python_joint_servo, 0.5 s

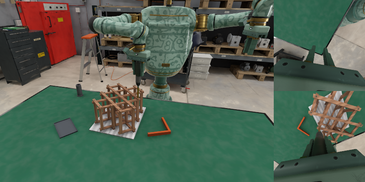R joints 95 44 -93 103 -122 106 -126, 459 -207 323, -2 1 -100, -49 -87 0, 34. L joints 109 58 -90 96 145 -127 -8, 465 335 446, 0 0 -100, -100 5 0, 26. Torso joints 419. Base. Camera 1241 -232 628, -88 2 -47, 2 100 2
right.servo_j([1.650, 0.776, -1.618, 1.798, -2.136, 1.854, -2.194])
right.gripper.move(0.034)
left.servo_j([1.906, 1.007, -1.576, 1.671, 2.528, -2.221, -0.144])
left.gripper.move(0.026)
torso.move(0.419)
base.move(0.000, 0.000, 0.000)

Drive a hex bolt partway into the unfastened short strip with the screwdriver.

right.servo_j([1.667, 0.773, -1.620, 1.796, -2.128, 1.868, -2.217])
right.gripper.move(0.024)
left.servo_j([1.905, 1.007, -1.576, 1.671, 2.527, -2.220, -0.144])
